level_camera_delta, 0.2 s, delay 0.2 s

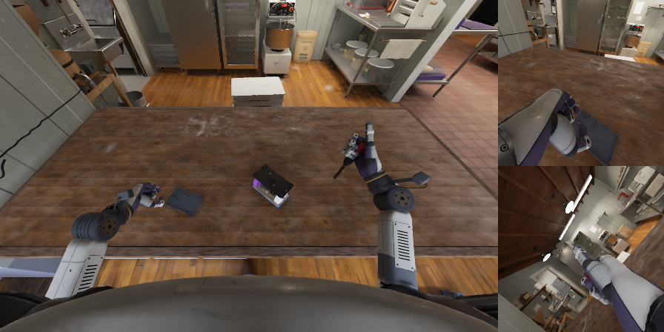R 293 364 387, -87 -21 44, 47 -16 87, 0, tips 68 94 80, 22 40 75, 5 33 60, -12 30 58, -27 40 69. L -326 568 300, 54 77 35, 54 0 -84, 11, tips 17 -28 106, 18 -66 108, 6 -44 74, -10 -41 66, -21 -39 59. Base. Head 0 52. Camera 697, 0 79 61, 100 0 0

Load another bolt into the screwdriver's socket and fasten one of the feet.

R502499498500500500500t497502500i500500497m500502496r500501497l500501499 L502499499500500500499t500500501m500500499r500500499l500500500 B500534501 E500500
